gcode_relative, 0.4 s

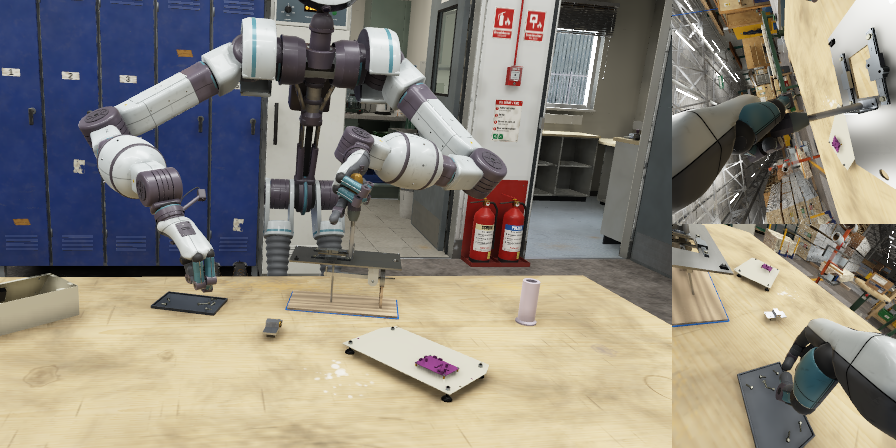R 664 -339 46, -5 11 -99, 90 43 0, 0, tips 24 45 133, 27 71 135, 8 54 93. L 713 40 258, 77 49 -40, -55 83 -6, 0, tips 85 -118 98, 31 -40 86, 8 -44 69. Base. Camera 1966 -312 532, -95 20 -24, 19 98 6

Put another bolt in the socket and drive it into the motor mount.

G4 P0
